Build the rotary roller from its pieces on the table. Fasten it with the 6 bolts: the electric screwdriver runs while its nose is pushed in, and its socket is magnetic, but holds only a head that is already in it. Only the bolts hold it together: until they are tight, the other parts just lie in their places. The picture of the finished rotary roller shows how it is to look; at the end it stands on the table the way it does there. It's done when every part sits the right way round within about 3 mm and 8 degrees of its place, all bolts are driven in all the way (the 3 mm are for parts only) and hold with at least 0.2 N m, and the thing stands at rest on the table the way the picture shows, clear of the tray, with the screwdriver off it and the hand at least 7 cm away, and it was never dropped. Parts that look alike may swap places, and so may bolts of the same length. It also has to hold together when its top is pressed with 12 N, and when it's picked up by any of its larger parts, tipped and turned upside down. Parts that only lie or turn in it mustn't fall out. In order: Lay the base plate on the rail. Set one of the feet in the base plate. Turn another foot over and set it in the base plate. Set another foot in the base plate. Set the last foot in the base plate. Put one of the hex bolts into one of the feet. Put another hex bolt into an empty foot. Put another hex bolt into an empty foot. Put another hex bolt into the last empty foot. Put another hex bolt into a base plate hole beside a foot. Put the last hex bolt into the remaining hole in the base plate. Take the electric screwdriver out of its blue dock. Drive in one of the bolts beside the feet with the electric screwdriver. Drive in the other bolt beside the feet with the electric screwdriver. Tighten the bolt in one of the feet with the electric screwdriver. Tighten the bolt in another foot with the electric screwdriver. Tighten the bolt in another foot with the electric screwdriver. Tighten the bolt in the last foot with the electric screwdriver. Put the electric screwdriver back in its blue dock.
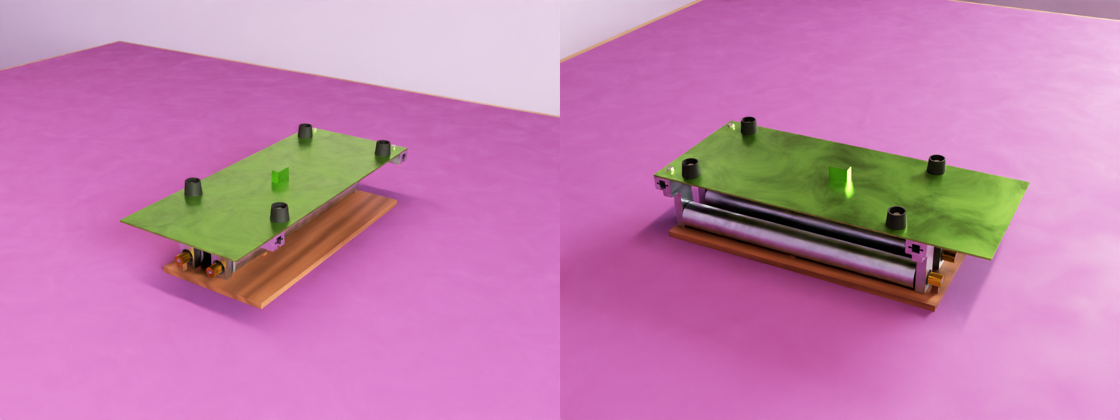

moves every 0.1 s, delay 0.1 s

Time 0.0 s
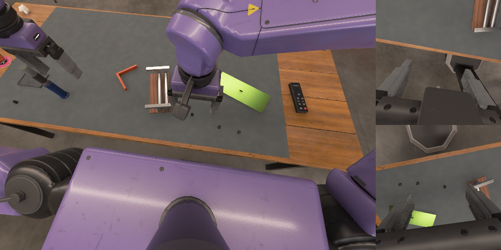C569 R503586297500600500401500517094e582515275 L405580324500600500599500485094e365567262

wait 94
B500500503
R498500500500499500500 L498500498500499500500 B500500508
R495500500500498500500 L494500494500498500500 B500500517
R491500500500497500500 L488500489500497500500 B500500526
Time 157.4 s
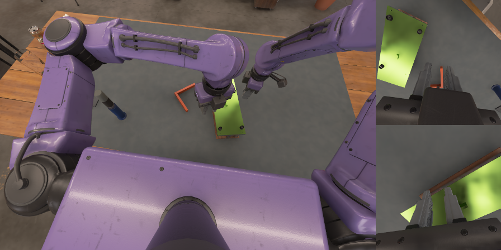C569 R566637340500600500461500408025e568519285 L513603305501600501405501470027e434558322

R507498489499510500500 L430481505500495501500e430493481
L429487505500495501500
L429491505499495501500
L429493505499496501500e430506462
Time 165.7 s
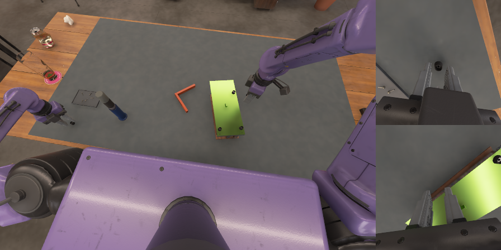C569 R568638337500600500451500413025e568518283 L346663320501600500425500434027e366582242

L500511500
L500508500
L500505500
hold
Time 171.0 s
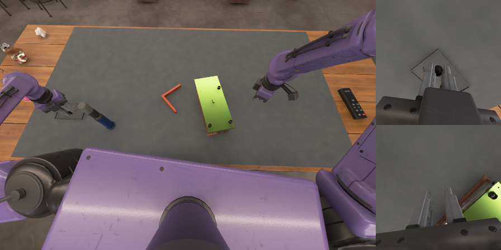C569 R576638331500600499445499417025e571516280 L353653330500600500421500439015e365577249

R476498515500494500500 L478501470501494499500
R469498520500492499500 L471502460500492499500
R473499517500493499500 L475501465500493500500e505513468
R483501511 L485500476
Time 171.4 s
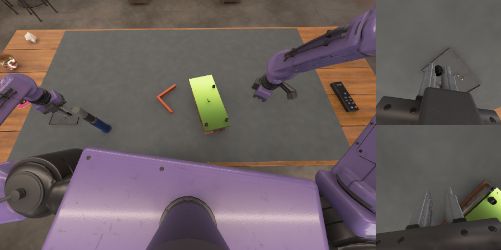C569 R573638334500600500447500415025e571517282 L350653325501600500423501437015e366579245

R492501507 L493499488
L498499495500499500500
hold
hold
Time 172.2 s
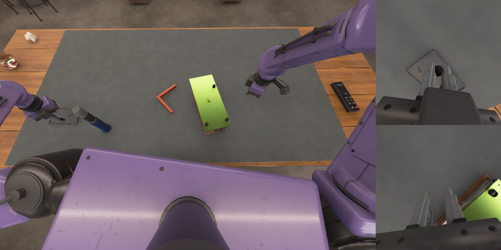C569 R568638337500600500450500413025e567518283 L346653319501600500425501434015e366581239

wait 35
L501497500
L502492501
L507484502
L517473504
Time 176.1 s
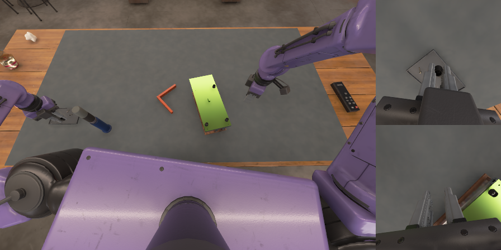C569 R568638337500600500450500413025e568518283 L346652319501600500425501434015e366581239

L529466507
L542462511
L553464514
L561469516
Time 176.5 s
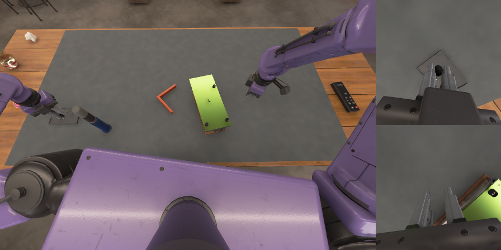C569 R568638337501600500450500413025e568518283 L353643321500600501425501434015e366579238

L566473516
L569478516
L571481516
L572485516
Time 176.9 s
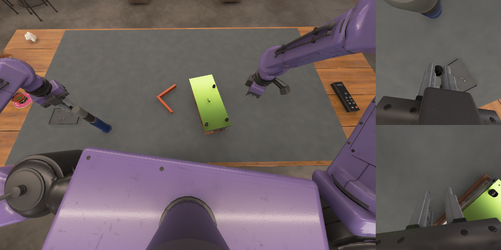C569 R568638337501600500450500413025e567518283 L372634326500600501425500434015e365576242

L573487516
L573489516
L573490516
L572491516
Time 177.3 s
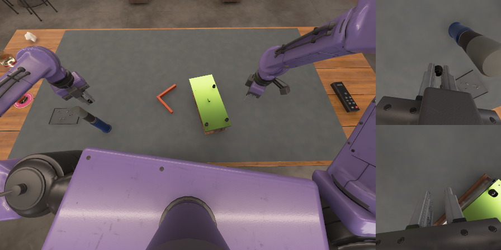C569 R568638337501600500450500413025e567518283 L394630331500600500425500434015e365573252

L572492516
L572494516
L572495516
L572496516500500499500
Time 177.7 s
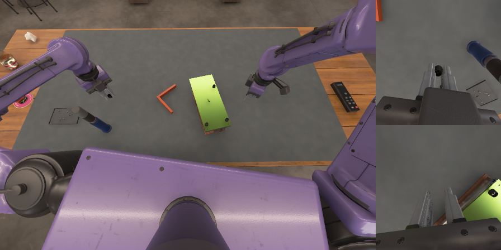C569 R568638337501600500450500413025e567518283 L416627335500600500425500434015e366569268

L572497517
L573498518
L573499518
L573500518
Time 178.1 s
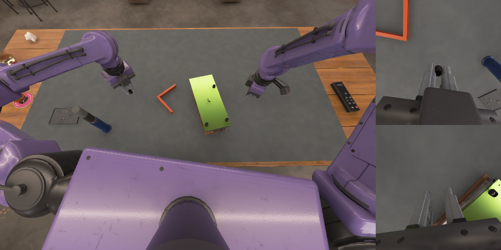C569 R568638337501600500450500413025e567518283 L438626340500600499425500434015e374563287

L572501518e548490553
L571502519
L570504519
L571505519e558498542
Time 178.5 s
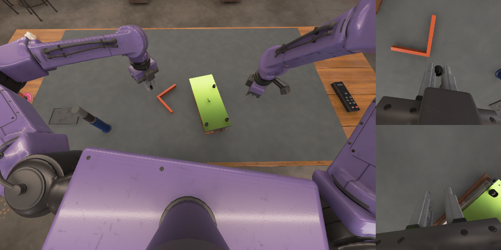C569 R568637337501600500450500413025e567517283 L460626345500600499425499434015e389558304

L571508518
L571510517
L569515516e563508528
L567519516
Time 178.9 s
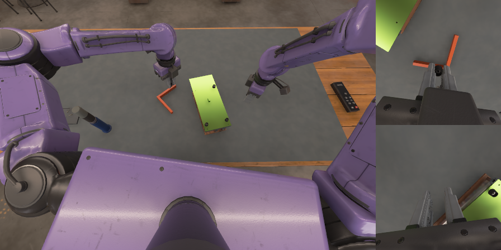C569 R568638337501600500450500413025e567518283 L481629350500600499425499433015e407558316

L562526515
L553533514
L540537511e542526507
Re500502498 L526537509
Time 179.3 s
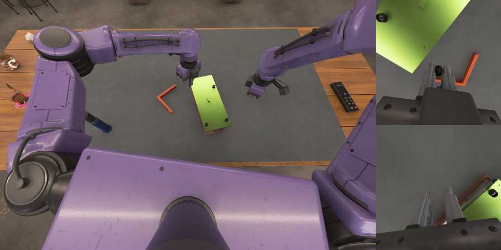C569 R568639337501600500450500413025e567518284 L501636354500600499425499434015e426563322

L514532506
L506522504
L502514502
hold
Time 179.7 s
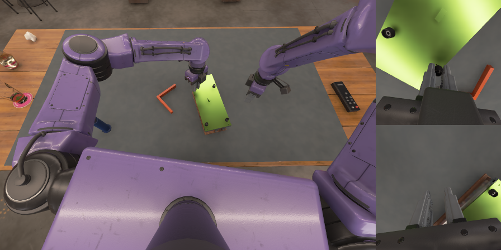C569 R568637337500600500450500413025e567517283 L508646356500600499425500433015e435568323

L500503501
hold
hold
hold
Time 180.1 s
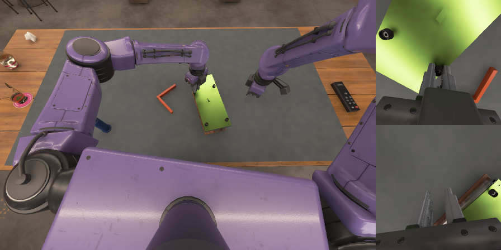C569 R568637337500600500450500413025e567518283 L508648357501600500425500434015e435569323

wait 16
L501501500
L501502500
hold
L501502500
L501502500
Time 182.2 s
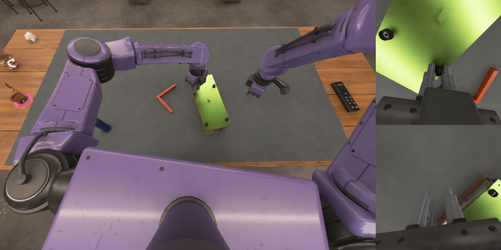C569 R568637337500600500450500413025e567518283 L508648357501600500425500434015e435569323

hold
hold
L500501500
hold
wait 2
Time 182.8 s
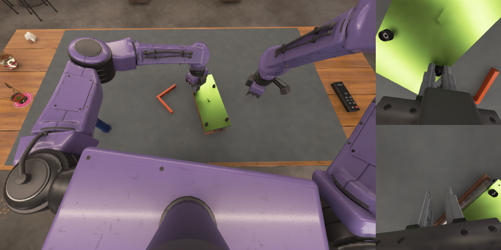C569 R568637337500600500450500413025e567518283 L508649357501600500425500434015e436569323

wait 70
L500500500500500500514
L500500500500500500510
hold
hold
L500498499
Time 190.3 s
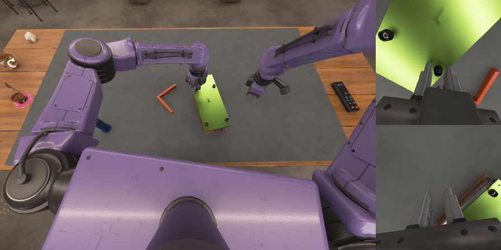C569 R568637337500600500450500413025e567518283 L508649357501600500425500434025e436570323

L500494499
L500486499e496496500
L500476500
L500470500
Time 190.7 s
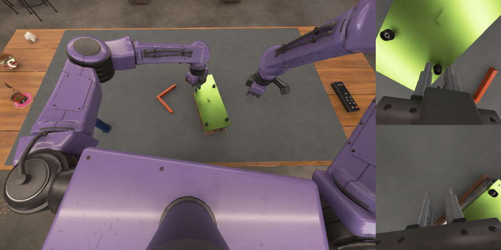C569 R568637337500600500450500413025e567517283 L508646356501600500425500433025e435569323

L500469501
L501476500
L501485500
hold
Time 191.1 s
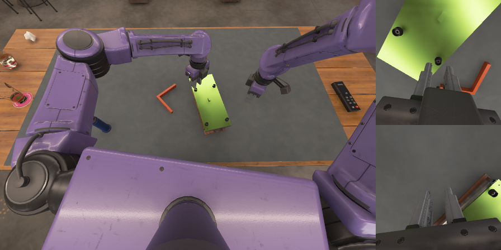C569 R568637337500600500450500413025e567517283 L508637357501600500425500434025e434564323

hold
hold
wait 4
R500497500e500495502 L500496500
R500489500e500488502 L499489500
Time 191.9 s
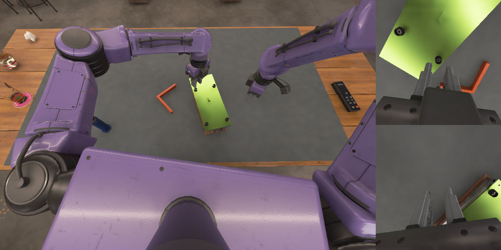C569 R568637337500600500450500413025e567517283 L509636357501600500425500434025e434563323

R500479500e500478502 L500479500
R500471500e500471501 L500472500
R500468499e500468501 L500468499
R500471499e500471501 L500471499
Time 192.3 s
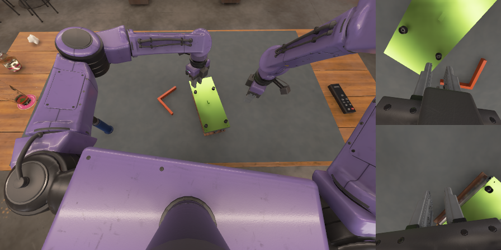C569 R568637337500600500450500413025e567519283 L509637357501600500425500434025e434564323

R500479500 L500479500
R500489500
hold
L500498500
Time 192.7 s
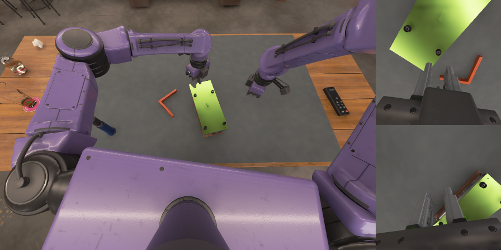C569 R568637337500600500450500413025e567518283 L509637357501600500425500434025e434563323

hold
hold
hold
hold
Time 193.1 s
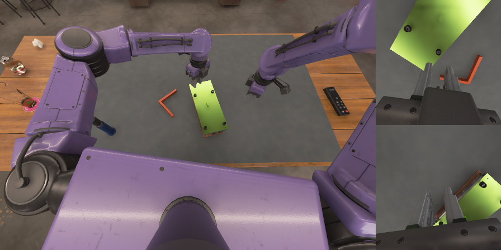C569 R568637337500600500450500413025e567517283 L509636357501600500425500434025e434563323

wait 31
L499497500
L499493500500499500520
L496486499500494500500e494494499
L492480499500488500500
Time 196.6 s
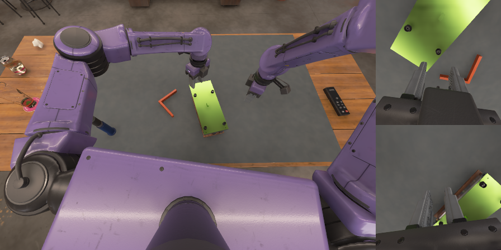C569 R568637337500600500450500413025e567517283 L508635357501600500426500433045e434563323

L483478497500477500500
L472478495500468500500
L458482492500461500500e460478491
L446486490499457500500
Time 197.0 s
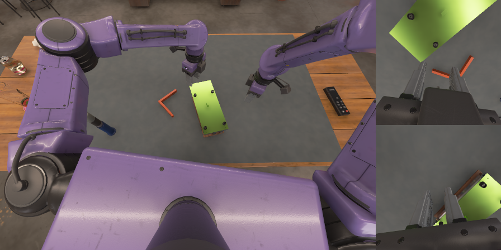C569 R568637337500600500450500413025e567517283 L503629356501600500443501418045e430558322

L436490489499458500500
L431494490499460500500e441487477
L428497489499464500500
L427500487499467500500
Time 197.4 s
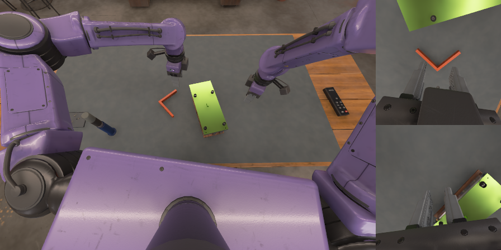C569 R568638337500600500450500413025e567518283 L484626353501600501484501401045e414552317

L426502486499469500500e441500465
L426504486499471500500
L426505488499472501500
L427505489499473501500e451512456
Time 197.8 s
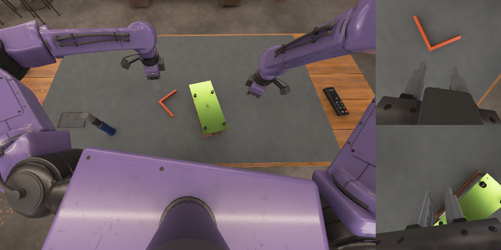C569 R568638337500600500450500413025e567518283 L462627350501600501517500401045e395552307

L427506490499474501500
L427507489500475501500
L427508489500475500500
L427508488500476501500
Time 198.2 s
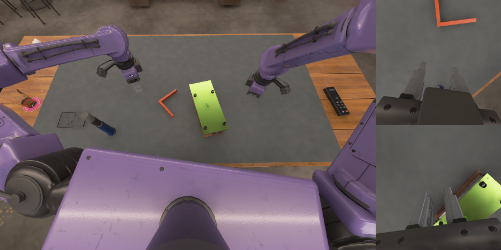C569 R568637337500600500450500413025e567517283 L440628347501600501543500410045e380555294

L426509487499476500500
L426509487499476501500
L425510487499476501500
L425510487499476501500
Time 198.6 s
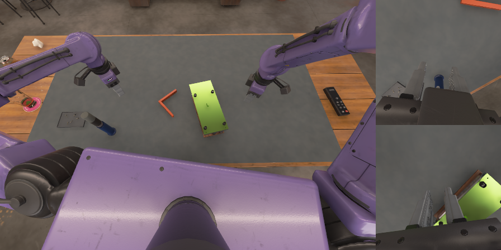C569 R568637337500600500450500413025e567517283 L418630344501600501564500423045e370563278

L425511487499475501500e490526454
L425511487500475501500
L426511487500474501500
L426512488500474501500e498516469
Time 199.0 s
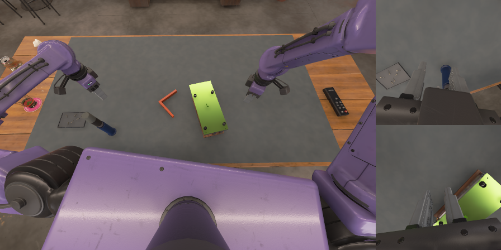C569 R568638337500600500450500413025e568518283 L395634340501600501582500443045e366573263

L426514489499473501500
L426515490499473501500
L426516491499472501500
L427516491500470501500
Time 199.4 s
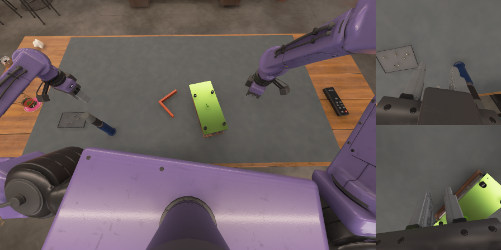C569 R568638337500600500450500413025e567518283 L373638338501600501595499468045e365577255

L426517490500468501500
L427517489500465501500
L431519489500461501500
L438522490500458501500
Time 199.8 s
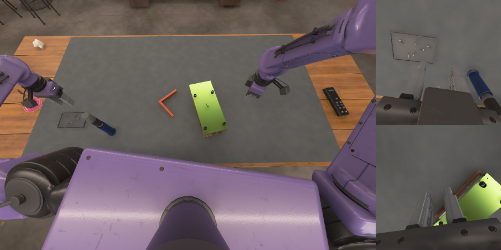C569 R568638337500600500450500413025e567518283 L351643335501600500600499502045e365578253

L448524492500458501500
L459526494500460501500
L472524496500468501500
L482521497500478502500
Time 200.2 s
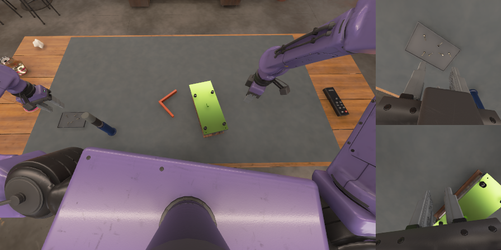C569 R568638337500600500450500413025e568518283 L336651333501600500590499544045e365576257

L490514498500487501500
hold
hold
hold
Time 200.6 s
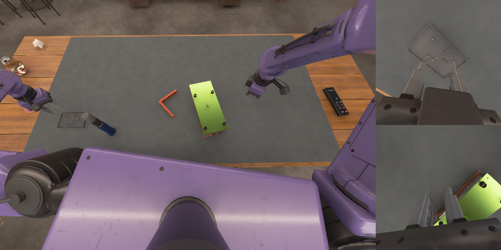C569 R568638337500600500450500413025e567518283 L332655332500600500582500557045e365575260

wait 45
L501496500
L500492499500500500482
L498490499500499500500
L495494499499498499500
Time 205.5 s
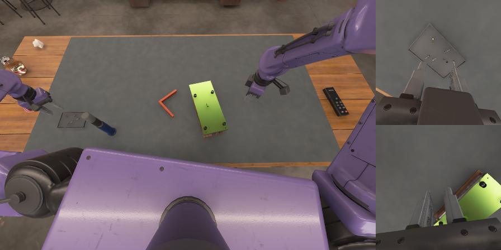C569 R568638337500600500450500413025e567518283 L332655332500600500582500557043e365575259

L491509500498496498500
L488526500497495498500
L487542500497494498500
L486549500498495499500
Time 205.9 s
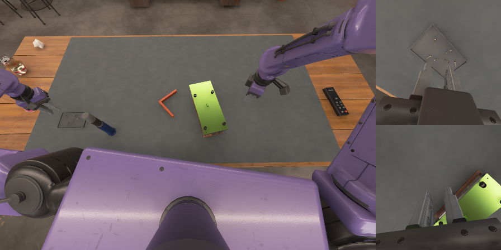C569 R568638337500600500450500413025e567518284 L330656332502600498580500560027e366573263

L489547500499496500500
L492540500500497501500
L496529501
L498519500
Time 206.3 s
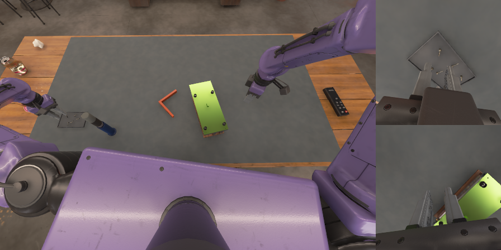C569 R568638337501600500450500413025e567518283 L327670332503600496577500564027e370572279

L499511501
hold
hold
hold
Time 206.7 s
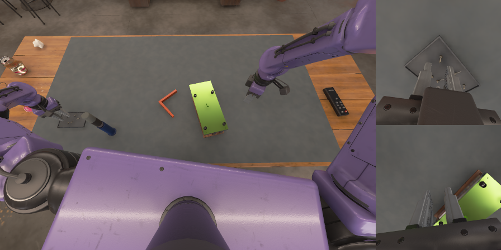C569 R568638337501600500450500413025e567518283 L327675332503600496577500564027e373574283

hold
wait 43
L500500500500500500485
L500502500
L500504500
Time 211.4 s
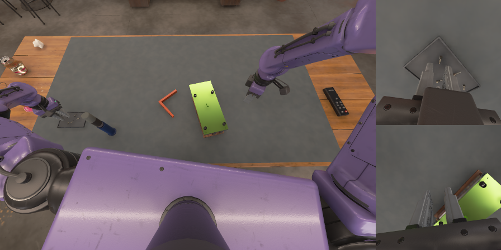C569 R568638337500600500450500413025e567518283 L327675332502600496577500564012e373574283

L501508500
L501510500
L501510500
L501508500
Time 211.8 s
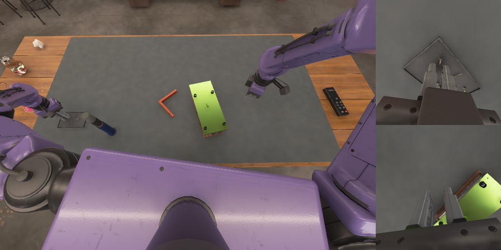C569 R568638337500600500450500413025e567518283 L327677332503600496577500564012e373576284

hold
hold
L500501500
hold
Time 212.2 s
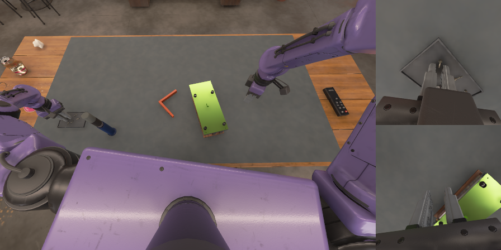C569 R568638337500600500450500413025e567518283 L327679332503600496577500564012e374577285

L500500500500500500488
hold
hold
hold
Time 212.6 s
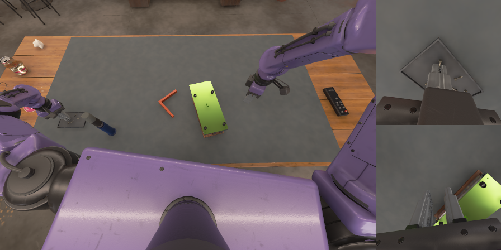C569 R568638337500600500450500413025e567518283 L327679332503600496577500564002e374577286

hold
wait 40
R500499500 L500499500
R499495500500499501500 L500495500
R496489500501498504489 L500487500500502500500
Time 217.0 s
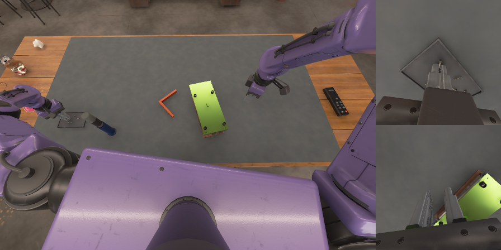C569 R568638337500600500450500413025e567518283 L327679332503600496577500564002e374577286

R488482499502494510500 L503475500501506499500
R477479498502490517500 L509463499502512498500
R461480497503486523500 L519453498504519497500
R447484496504484527500 L531449498505526497500e478508422
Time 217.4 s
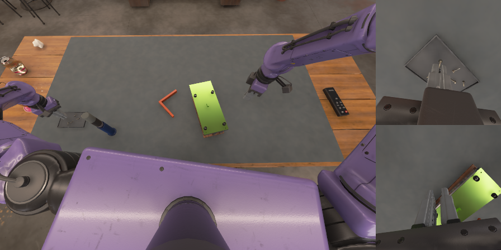C569 R564633337490599501456496410014e573516280 L328672332503600497581499559002e372573281

R436492495504484527500 L543450500506530498500
R430499495504485526500 L552453501507531499500e493531430
R429505496503486524500 L557457500507530499500
R430509497503487523500 L561462498506528499500
